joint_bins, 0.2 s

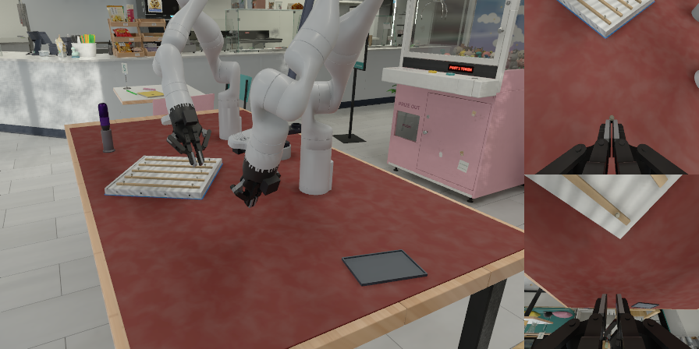R joints 46 45 -3 86 -53 31 -92, 412 256 139, -3 63 -78, -100 -5 0, 12. L joints -69 44 -36 104 4 59 115, 358 495 100, -6 -49 -87, -98 -13 14, 2. Camera 730 1251 489, -44 -82 -36, -88 47 0

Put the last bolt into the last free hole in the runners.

140 138 139 104 133 134 105 36 128 142 115 125 116 130 137 0
